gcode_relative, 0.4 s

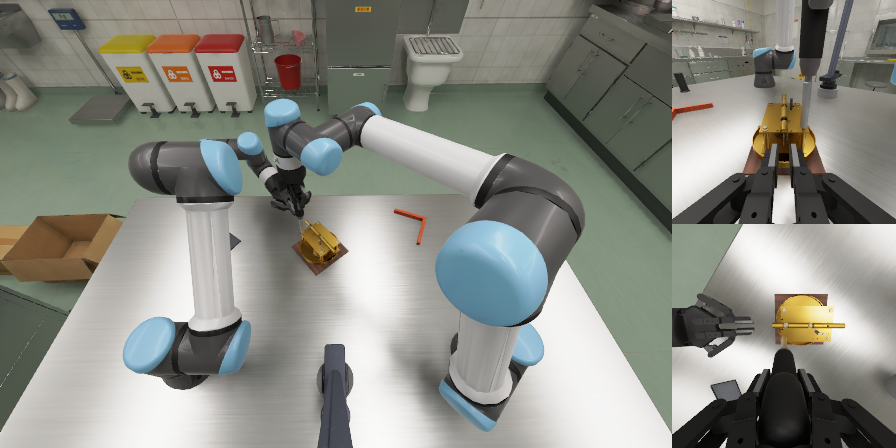R 447 108 264, 0 0 -100, -78 -63 0, 35. L 540 139 109, -76 -61 -22, -63 78 0, 12. Camera -86 -1 856, 60 -1 -80, -2 -100 0

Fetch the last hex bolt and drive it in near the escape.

T1 G91 G1 X0.0 Y0.0 Z0.0 A0.0 B0.0 C0.0 S25.1
